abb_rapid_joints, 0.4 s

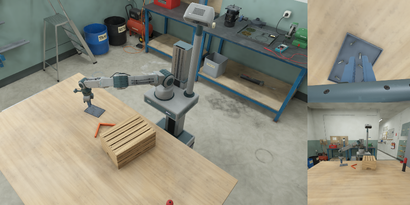R joints 12 70 -59 80 62 65 146, 498 -421 55, 0 0 -100, -73 -69 0, 13. Torso joints 506. Base. Camera 1187 840 1351, -56 -47 -68, -66 75 2
MoveAbsJ [11.9,69.9,-59.0,80.1,62.5,65.4,146.3], vmax, fine, tool0;
g_MoveTo 13.0;
Set_torso [506.3];
Set_base [0.0,0.0,0.0];

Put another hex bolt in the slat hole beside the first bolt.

MoveAbsJ [12.7,74.0,-59.0,78.6,66.0,64.5,152.6], vmax, fine, tool0;
Set_torso [508.8];
